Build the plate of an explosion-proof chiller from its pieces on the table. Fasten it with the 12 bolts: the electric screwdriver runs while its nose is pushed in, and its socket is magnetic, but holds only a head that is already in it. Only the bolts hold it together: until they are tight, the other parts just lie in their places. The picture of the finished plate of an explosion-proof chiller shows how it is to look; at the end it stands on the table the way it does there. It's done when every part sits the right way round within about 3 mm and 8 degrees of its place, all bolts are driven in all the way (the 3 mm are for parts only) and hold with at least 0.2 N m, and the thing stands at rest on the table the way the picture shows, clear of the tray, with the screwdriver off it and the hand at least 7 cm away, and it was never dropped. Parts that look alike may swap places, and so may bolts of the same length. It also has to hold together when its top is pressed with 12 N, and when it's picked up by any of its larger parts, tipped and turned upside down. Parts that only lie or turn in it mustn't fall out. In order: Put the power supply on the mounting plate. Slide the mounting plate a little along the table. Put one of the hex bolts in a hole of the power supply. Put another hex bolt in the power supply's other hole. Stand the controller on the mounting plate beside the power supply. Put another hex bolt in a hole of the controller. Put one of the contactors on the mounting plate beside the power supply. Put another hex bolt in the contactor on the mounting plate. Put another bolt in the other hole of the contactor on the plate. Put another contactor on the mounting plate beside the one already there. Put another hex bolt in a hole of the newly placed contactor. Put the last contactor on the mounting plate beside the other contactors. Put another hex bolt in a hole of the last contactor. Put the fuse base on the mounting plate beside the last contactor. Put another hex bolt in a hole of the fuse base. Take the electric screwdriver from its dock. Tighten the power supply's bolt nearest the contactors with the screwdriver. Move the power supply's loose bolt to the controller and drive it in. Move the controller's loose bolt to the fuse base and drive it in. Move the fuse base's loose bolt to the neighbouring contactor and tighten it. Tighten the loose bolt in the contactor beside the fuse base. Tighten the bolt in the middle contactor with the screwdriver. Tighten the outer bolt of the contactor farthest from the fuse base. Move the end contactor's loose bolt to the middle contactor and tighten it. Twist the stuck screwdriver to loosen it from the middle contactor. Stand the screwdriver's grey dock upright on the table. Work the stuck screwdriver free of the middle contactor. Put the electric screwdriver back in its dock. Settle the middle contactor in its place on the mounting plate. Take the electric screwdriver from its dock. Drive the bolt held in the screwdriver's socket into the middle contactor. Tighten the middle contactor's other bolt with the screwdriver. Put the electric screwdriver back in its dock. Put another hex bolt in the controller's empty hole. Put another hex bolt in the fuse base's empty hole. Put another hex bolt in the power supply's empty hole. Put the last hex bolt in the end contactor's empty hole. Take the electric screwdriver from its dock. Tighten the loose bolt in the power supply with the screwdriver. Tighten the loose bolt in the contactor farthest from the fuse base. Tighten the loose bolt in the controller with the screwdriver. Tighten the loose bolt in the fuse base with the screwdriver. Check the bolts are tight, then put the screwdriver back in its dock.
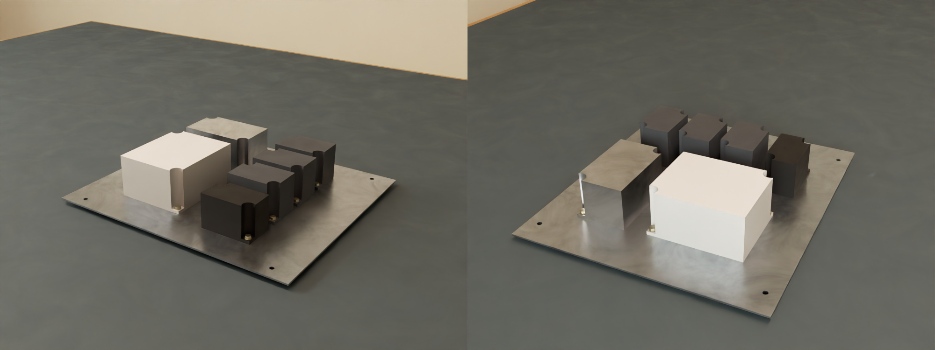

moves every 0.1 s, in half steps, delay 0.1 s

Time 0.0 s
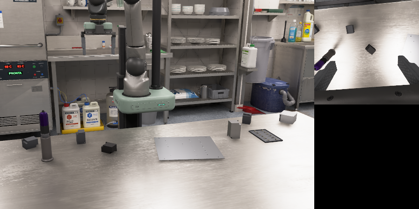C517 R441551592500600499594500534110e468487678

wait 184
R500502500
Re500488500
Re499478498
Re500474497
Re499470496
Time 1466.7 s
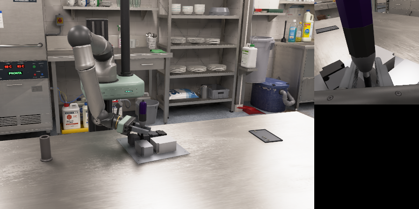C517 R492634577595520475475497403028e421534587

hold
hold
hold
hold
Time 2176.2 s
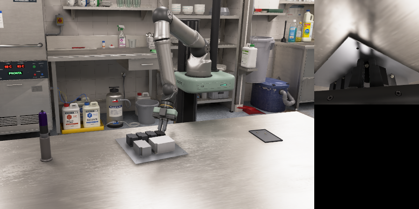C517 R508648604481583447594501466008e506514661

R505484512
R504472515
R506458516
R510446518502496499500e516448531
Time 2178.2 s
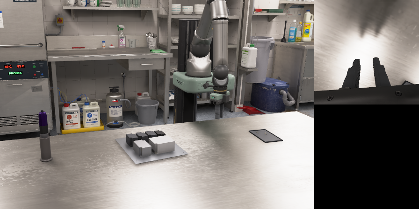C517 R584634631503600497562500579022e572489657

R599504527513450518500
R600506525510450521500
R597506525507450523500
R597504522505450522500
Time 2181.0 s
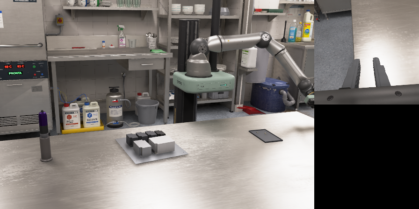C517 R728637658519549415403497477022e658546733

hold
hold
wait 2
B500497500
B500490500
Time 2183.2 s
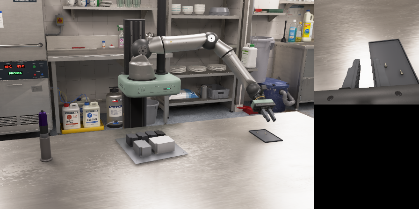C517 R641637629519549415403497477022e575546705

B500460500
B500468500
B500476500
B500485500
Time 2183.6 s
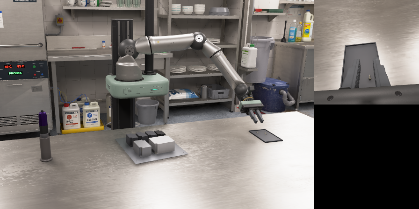C517 R625637624519549415403497477022e557546699

B500494500
hold
hold
hold
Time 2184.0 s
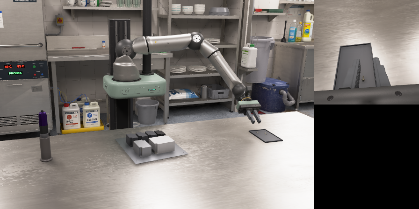C517 R623637623519549415403497477022e553546698

hold
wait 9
R501506502
R504514502
R508520504
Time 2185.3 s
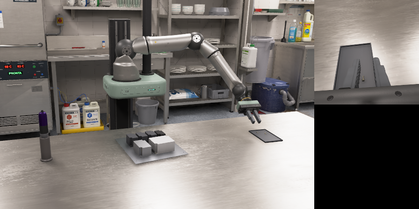C517 R623638623519549415403497477022e553547698

R510524505
R510524505500498500500
R508522504
R505516503
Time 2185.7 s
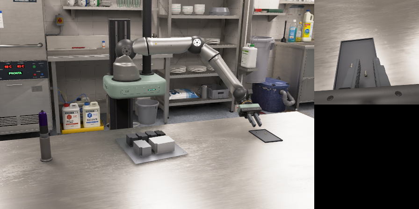C517 R625642624519549415403497477022e554552697

hold
hold
hold
hold
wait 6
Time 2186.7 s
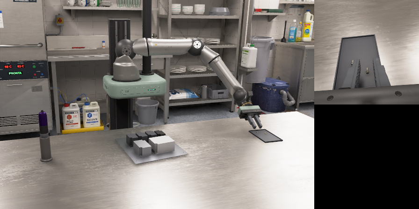C517 R626644624519549415403497476022e554554697

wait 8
R500500500500500500488
R500502500
R500504500
R500510500
R500514500
R500516500
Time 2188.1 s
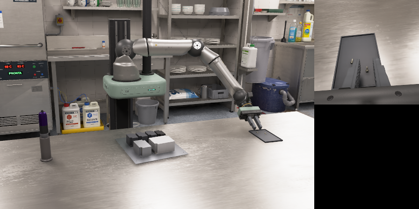C517 R625646624519549415403497476014e554555697

R502516499
R500516500
R500510500
R500506500
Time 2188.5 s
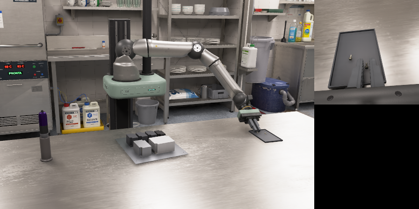C517 R625650624519549415403497476010e554558696

hold
hold
R500504500500500500490
hold
hold
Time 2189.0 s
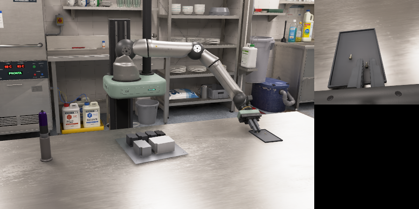C517 R626650624520548415403498476006e554559696

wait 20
R499502498
R499494498
R493486495503502500500
R480474488507502502500
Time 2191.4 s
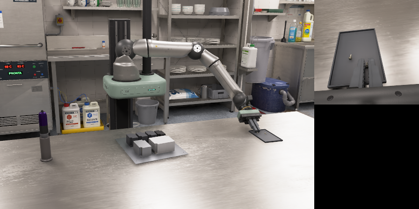C517 R625649624519548415403497476006e554559696

R461470475514504504500
R441472464519508504500
R423476455525510505500
R415478452528510505500
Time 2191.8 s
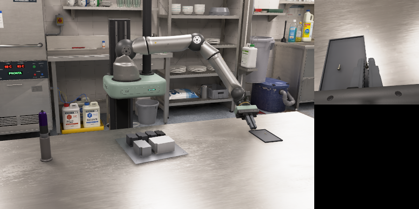C517 R617643619516557419402498479006e554545693

R412478451529510504500
R412478449529512504500
R412478449531512505500
R411480450529510504500
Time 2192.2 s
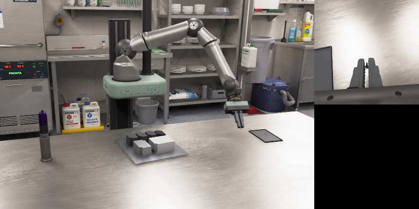C517 R598638608508573432401498487006e548525680

R410480453529510504500
R410480453531510503500
R412480449531510500500
R413480453531510500500
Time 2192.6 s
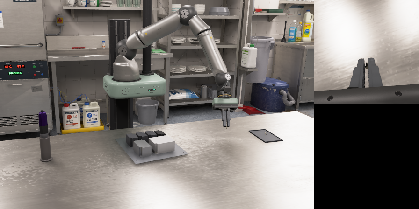C517 R578633598501587450400498494006e536510659

R413478453530510501500
R412482451530510501500
R411486450531512500500
R409494451531512497500
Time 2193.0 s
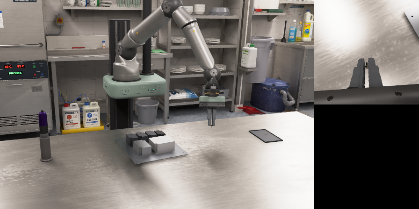C517 R556628586498596474400499503006e509501631

R409500451531510497500
R410508453531510497500
R412512454531510497500
R413512453530510495500
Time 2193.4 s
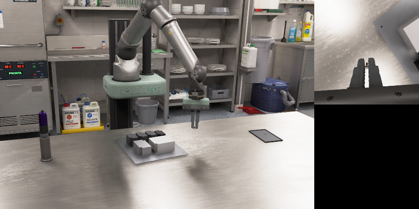C517 R538628577499600494400499510006e491504617

R415510452529510494500
R413508453529510494500
R413506453529510494500
R415506452530512493500
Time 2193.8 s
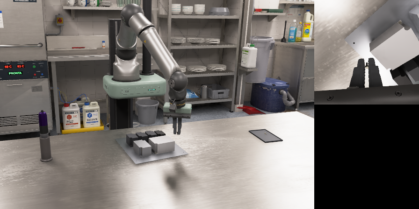C517 R516630565504598520402500518006e467516603

R415508452530512493500
R415508452529510494500
R415506452528510492500
R420508455526510491500
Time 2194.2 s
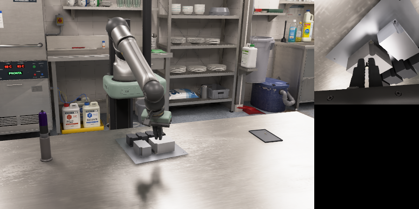C517 R499631556511592539403500526006e457527598

R429512463525508492500
R447518477519506495500
R467522489513504497500
R485520497
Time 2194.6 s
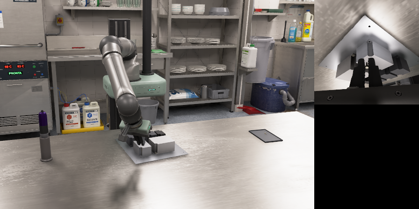C517 R483633548519582554405501532006e451546594

R500516503
R503508503500500500500
hold
R500500500
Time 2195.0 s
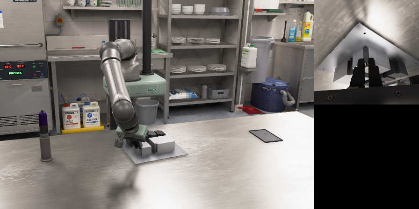C517 R482636548520580556406501533006e452551594

hold
hold
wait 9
R500502500
R501508502
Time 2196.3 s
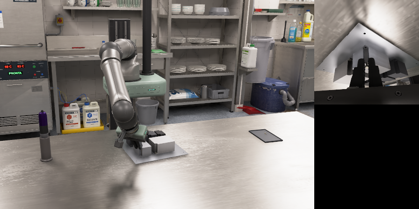C517 R482636548520580556406501533006e451551594

R501518502
R501528504
R501534504
R502532506
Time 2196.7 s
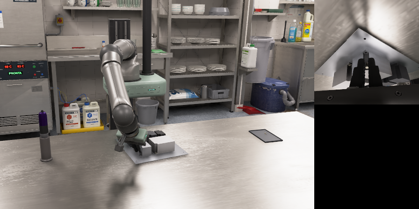C517 R482641548520580556406501533006e452553593

R504526505
R503518503
R503514503497500500500
R501510502496500501500
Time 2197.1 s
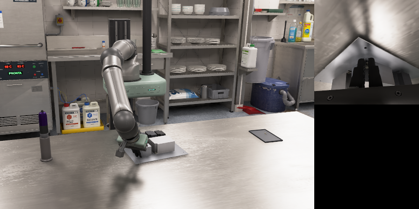C517 R482647549520581556406501533006e452557593

R500506500494500502500
R500504500494500502500
R499502498494500502500
hold
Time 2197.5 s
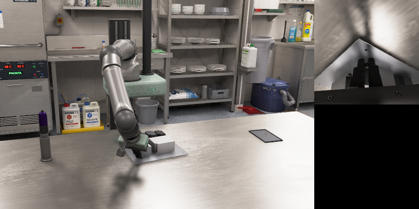C517 R483648550519583552406501533006e452554593

hold
hold
hold
hold
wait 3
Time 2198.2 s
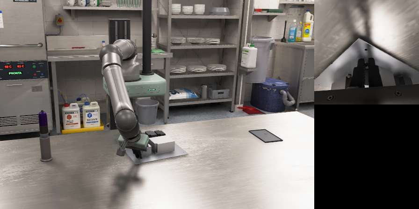C517 R483648550519583552406501533006e451553593

hold
hold
hold
hold
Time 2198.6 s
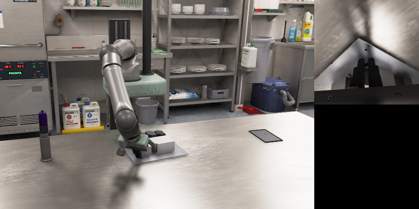C517 R483648550519583552406501533006e451553593

hold
hold
hold
hold
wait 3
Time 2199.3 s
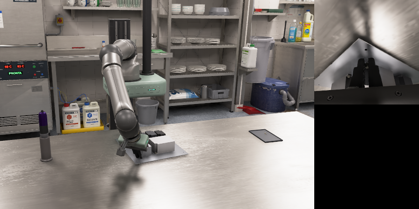C517 R483648550519583552406501533006e451553593

hold
hold
hold
hold
hold
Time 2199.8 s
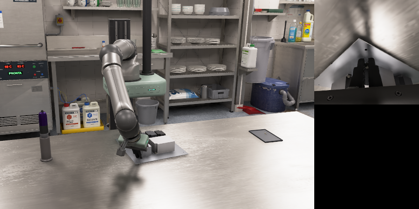C517 R483648550519583552406501533006e451553593

hold
hold
hold
hold
hold
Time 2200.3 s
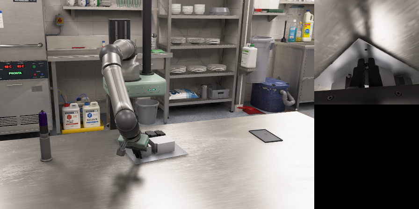C517 R483648550519583552406501533006e451553593

hold
hold
hold
hold
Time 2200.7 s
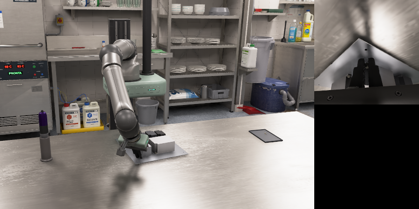C517 R483648550519583552406501533006e451553593

hold
hold
hold
hold
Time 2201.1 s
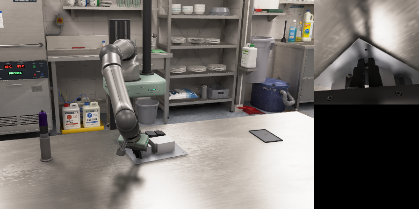C517 R483648550519583552406501533006e451553593

hold
hold
hold
hold
hold
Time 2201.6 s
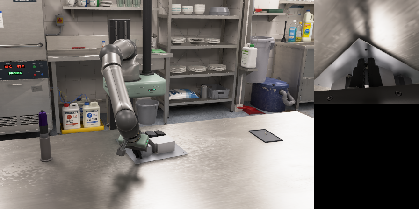C517 R483648550519583552406501533006e451553593

hold
hold
R499502498500500500515
R499502498500500500503
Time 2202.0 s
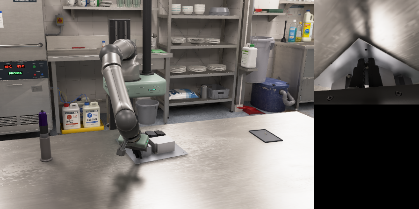C517 R483648550519583552406501533014e451553593

hold
R499500498
R500496497
R498490494
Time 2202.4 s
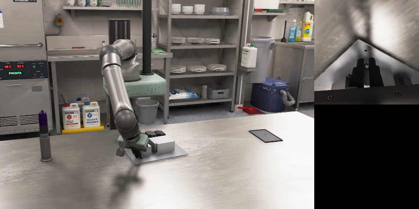C517 R482648549519583552406501533008e451554593

R495480488
R494466484
R497452484
R507446489497500500500
